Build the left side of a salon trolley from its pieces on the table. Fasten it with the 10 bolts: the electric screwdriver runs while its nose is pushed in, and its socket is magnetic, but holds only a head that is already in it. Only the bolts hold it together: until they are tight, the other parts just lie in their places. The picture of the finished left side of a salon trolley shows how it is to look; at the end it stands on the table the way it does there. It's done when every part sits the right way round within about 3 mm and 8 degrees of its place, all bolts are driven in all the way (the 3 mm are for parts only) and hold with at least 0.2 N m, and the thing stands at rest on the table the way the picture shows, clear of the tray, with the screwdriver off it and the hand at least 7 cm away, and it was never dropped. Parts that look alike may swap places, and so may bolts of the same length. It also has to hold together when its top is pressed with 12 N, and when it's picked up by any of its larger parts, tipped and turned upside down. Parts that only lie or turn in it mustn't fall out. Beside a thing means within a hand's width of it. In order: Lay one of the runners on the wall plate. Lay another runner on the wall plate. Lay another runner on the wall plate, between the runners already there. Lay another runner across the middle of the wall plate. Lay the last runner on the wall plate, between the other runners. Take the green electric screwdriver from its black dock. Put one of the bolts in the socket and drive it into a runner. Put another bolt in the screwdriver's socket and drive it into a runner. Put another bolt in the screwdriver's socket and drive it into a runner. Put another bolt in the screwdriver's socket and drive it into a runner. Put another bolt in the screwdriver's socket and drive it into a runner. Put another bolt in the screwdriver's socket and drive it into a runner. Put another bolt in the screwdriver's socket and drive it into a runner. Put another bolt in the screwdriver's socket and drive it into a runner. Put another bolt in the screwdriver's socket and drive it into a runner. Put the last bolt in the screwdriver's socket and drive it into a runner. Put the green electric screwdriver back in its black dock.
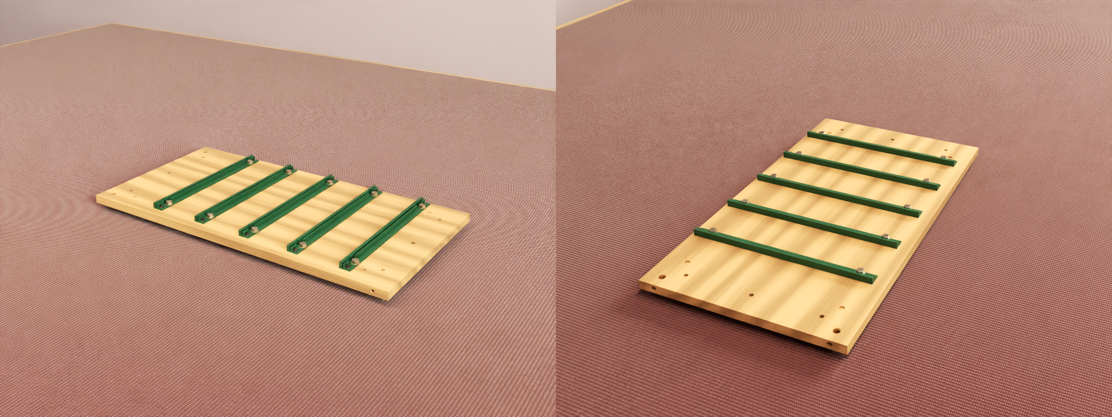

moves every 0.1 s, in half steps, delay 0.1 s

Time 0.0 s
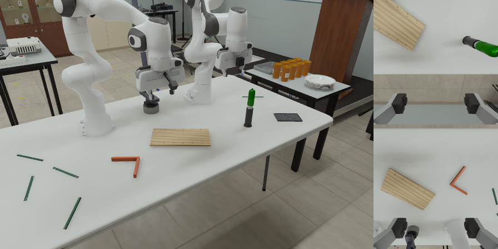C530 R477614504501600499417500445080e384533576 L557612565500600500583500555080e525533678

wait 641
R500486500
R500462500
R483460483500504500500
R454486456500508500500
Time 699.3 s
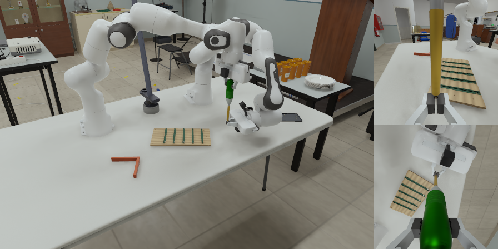C530 R552621550498600498555499417036e434558560 L552670550403500476476500597003e585575634

R500480500
R501484502
R501492502
R500496500
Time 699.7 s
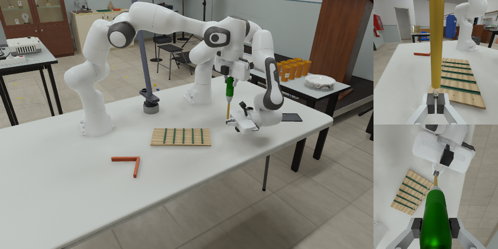C530 R552618550498600498555499417036e434558560 L552670550403500476476500597003e585575634

hold
hold
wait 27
R500506500
R500514500
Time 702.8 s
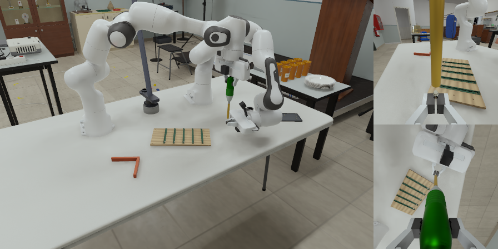C530 R553618550498600498555499417036e434558560 L552670550403500476476500597003e585575634

R502514499
R502506499
R500500500
R498500501
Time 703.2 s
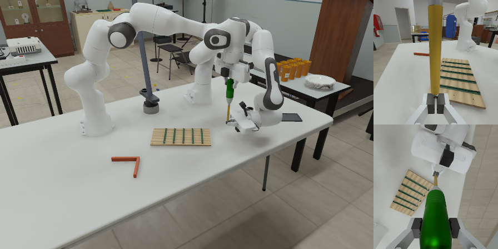C530 R553621550498600498555499417036e434558560 L552670550403500476476500597003e585575634

R498506501
R500510500
R500514500
R499518498
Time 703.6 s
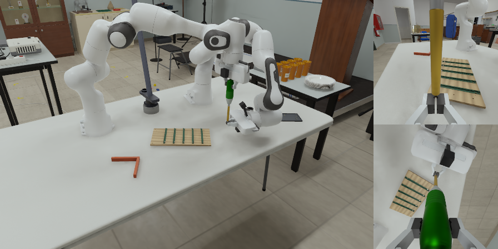C530 R553622550499600498555499417036e434558560 L552670550403500476476500597003e585575634

R497516500
hold
R500502500
R502494499
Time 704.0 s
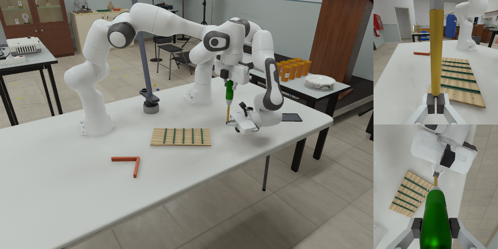C530 R552622550499600498555499417036e434558559 L552670550403500476476500597003e585576634

R500496500
hold
R500502500
hold
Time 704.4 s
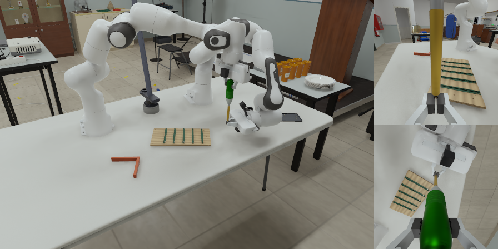C530 R553621550499600498555499417036e434558560 L552670550403500476476500597003e585575634

hold
hold
hold
R500502500
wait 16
R500498500
R500494500
R500488500
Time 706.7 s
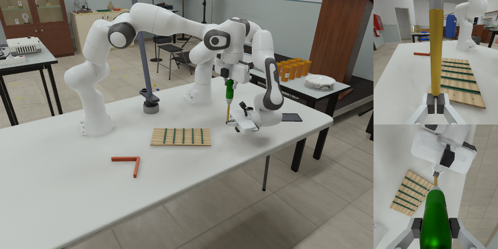C530 R553621550498600498555499417036e434558560 L552670550403500476476500597003e585575634

R500484500
R500480500
R501484502
R501488502
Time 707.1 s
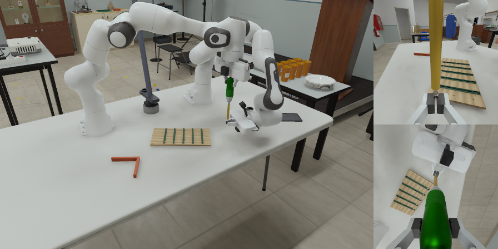C530 R552619550498600498555499417036e434558560 L552670550403500476476500597003e585575634

hold
hold
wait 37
L508504503499500498500
L529510509500500494500
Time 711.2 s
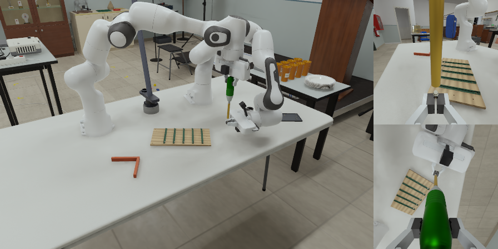C530 R553618550498600498555499417036e434558560 L552670550403500476476500597003e585575634

L557514511502500487500
L583514507503500479500
L599514507504502468500
L607514511505502464500
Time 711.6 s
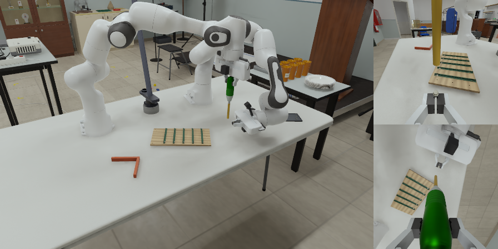C530 R553618550498600498555499417036e434558560 L562672551403509476476501597003e586575635

L608512515505500464500
R500498500 L608512521505500464500
L606512528504502462500
L603514533504502462500
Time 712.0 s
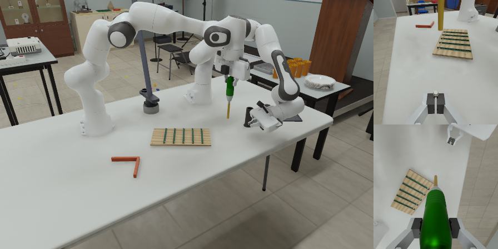C530 R553618550498600498555499417036e434558560 L585675554409534478477503597003e585573637

L601516540505502464500
L598516543507502462500
L597512548507504462500
L595510555507504462500
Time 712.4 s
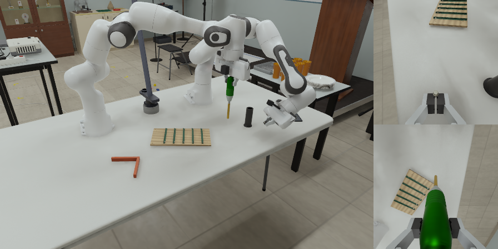C530 R553618550498600498555499417036e434558560 L607678562420557480480506598003e585571639

L593512565505502464500
L589512569505502464500
L581514573507504462500
L577514576509504461500
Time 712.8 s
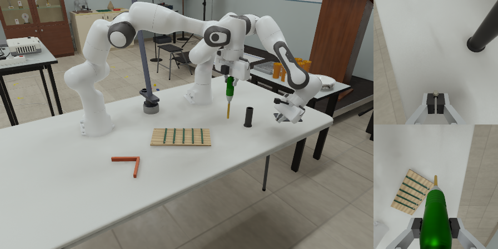C530 R553618550498600498555499417036e434558560 L626680575437576484483507598003e584567642

L572512580509504461500
R500498500 L570512585508504464500
L568510584508504464500
L562510587507504462500
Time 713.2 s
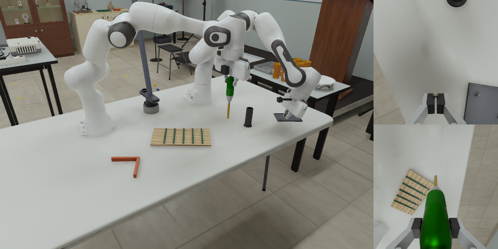C530 R553618550498600498555499417036e434558560 L642683591459591490488505599003e582563645

L556510589509504461500
L549514590510504462500
L542520582508504467500
L533528566508504472500
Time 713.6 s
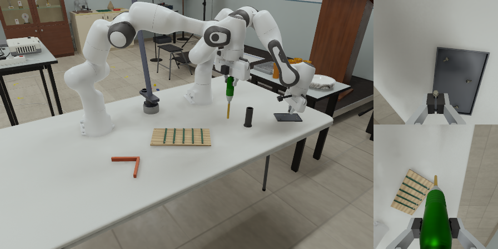C530 R553618550498600498555499417036e434558560 L653685607481598495491503600003e579559648

L525536547507502478500
L514542525504502486500
L506536510
L501520502
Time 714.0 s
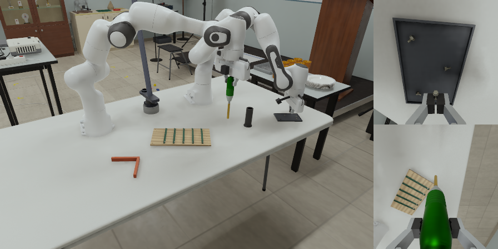C530 R553618550498600498555499417036e434558560 L660690620499600500494500600003e581561647

hold
hold
hold
hold
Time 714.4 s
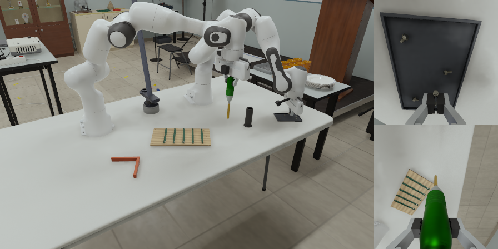C530 R553618550498600498555499417036e434558560 L661694620500600500494500600003e582562647

hold
L498504501
L497508500
L499512498501498502500
L499512498
L500510500
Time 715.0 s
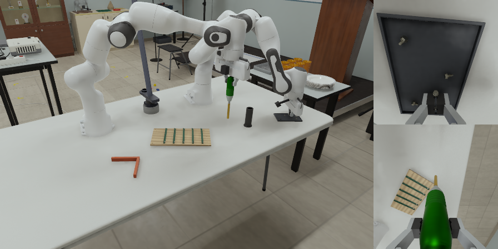C530 R553618550498600498555499417036e434558560 L661695620500600500494500600003e583563646

L501506502
L500504500499500498514
L500502500499500498506
hold
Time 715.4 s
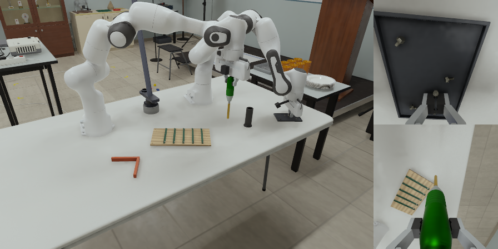C530 R553618550498600498555499417036e434558560 L661697620500600500493500600003e584564646

hold
L500500500
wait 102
L500498500
L502492499
L500484497
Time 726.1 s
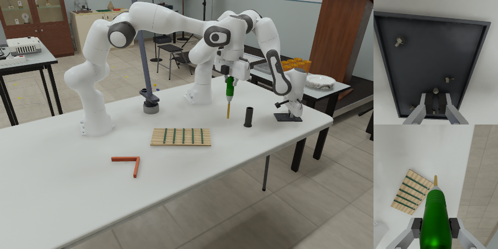C530 R553618550498600498555499417036e434558560 L661697620500600500493500600007e584564646

L500484497
hold
L500498500
hold
hold
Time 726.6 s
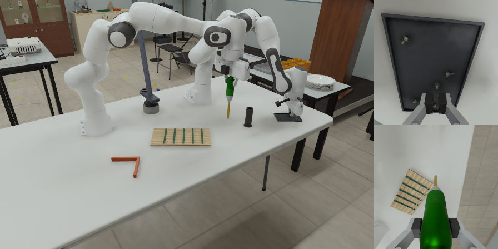C530 R553618550498600498555499417036e434558560 L661694620500600500493500600007e583562646

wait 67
L500502500
L501506502500504500500
L503510503
L501512502
L500510500
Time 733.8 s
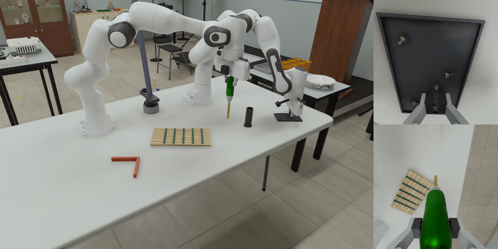C530 R553618550498600498555499417036e434558560 L661696620500600500495500600007e583563646

L500506500
L501504502
L500502500
hold
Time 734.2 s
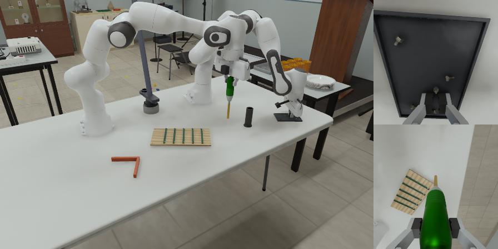C530 R553618550498600498555499417036e434558560 L661697620500600500495500600007e584564646

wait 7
L500502500
hold
L500502500500500500497
hold
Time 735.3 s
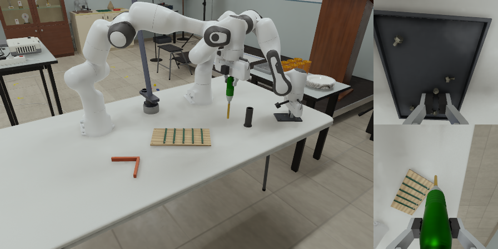C530 R553618550498600498555499417036e434558560 L661698620500600500495500600007e584564646

hold
hold
hold
hold
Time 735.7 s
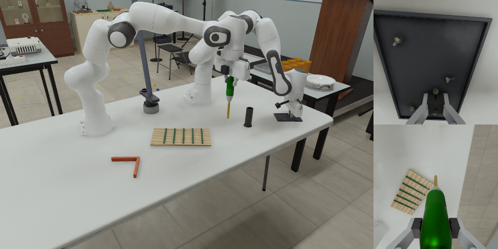C530 R553618550498600498555499417036e434558560 L661698620500600500495500600002e584564646

hold
hold
hold
hold
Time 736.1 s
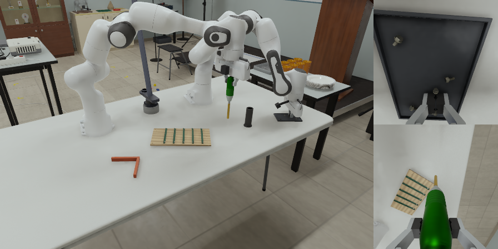C530 R553618550498600498555499417036e434558560 L661698620500600500495500600002e584564646

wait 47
R500488500 L499484498501500502500
R502472499 L495460497500500503500
R502474499 L483444478498498510500
R500496500 L467446449494498524500
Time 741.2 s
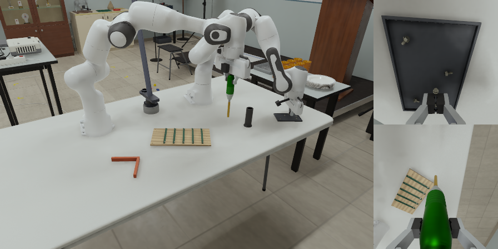C530 R553614550499600498555499417036e434558560 L660692620499600500495500600002e582562647

R499514498500500500500 L455460423492498533500
L453470411492496536500
R500498500 L447480405493496538500
L440484404493496538500
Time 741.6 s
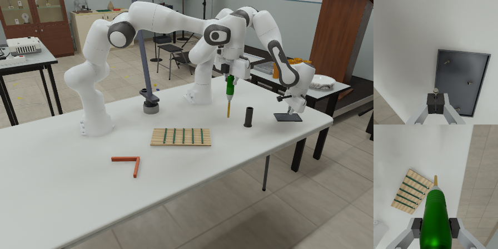C530 R553616549499600498555499417036e434558560 L651685604477597494492504600002e580559647

L436486407493496538500
L430486410491496539500
L427488415491496539500
L421490418491496539500
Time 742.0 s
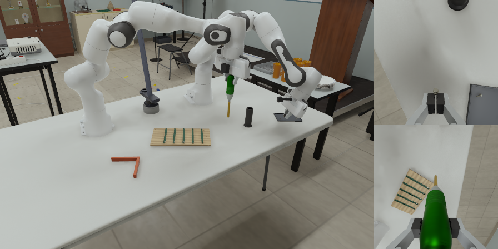C530 R553616550499600498555499417036e434558560 L638681585453587489488506599002e581563643

L416490422493496538500
L412490426493496538500
L407492432491496539500
L404494441493498541500
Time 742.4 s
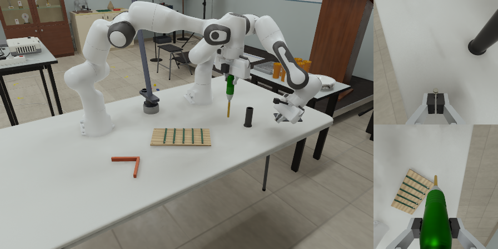C530 R553616550499600498555499417036e434558560 L620679570432572484483506598002e583567640

L400490446494498539500
L399486447493498538500
L399482450493496538500
L398482459494496539500
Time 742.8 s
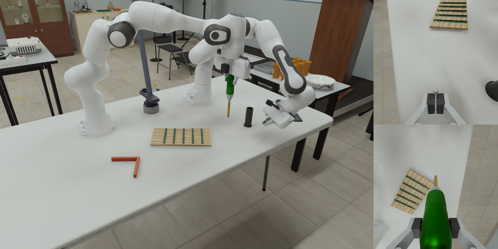C530 R553616550499600498555499417036e434558560 L600677558416551480480506598002e584571637

L396482466494498539500
L393482474494498539500
L388482483494498539500
L389480491496498538500
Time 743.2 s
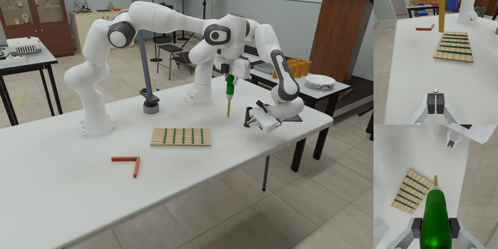C530 R553616550499600498555499417036e434558560 L578673552406525477477503597002e584573635

L398484495496500535500
L412490496496500530500
L432496495497500521500
L448498489499500511500
